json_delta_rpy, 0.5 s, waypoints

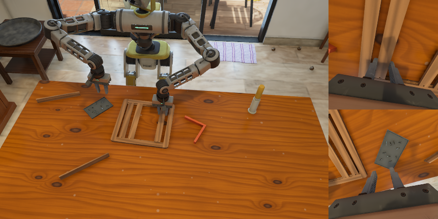R 386 -199 123, 0 0 -100, -12 -99 0, 36. L 430 144 19, 1 0 -100, -7 -100 0, 31. Base. Camera 1367 229 1171, -64 -5 -77, -8 100 0

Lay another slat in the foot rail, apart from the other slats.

{"right": {"position": {"x": 0.0, "y": -0.1, "z": 0.2}}, "left": {"position": {"x": -2.7, "y": 0.7, "z": -2.5}, "rotation": {"roll": 0.0, "pitch": 0.6, "yaw": -0.1}, "grip": 0.00}}
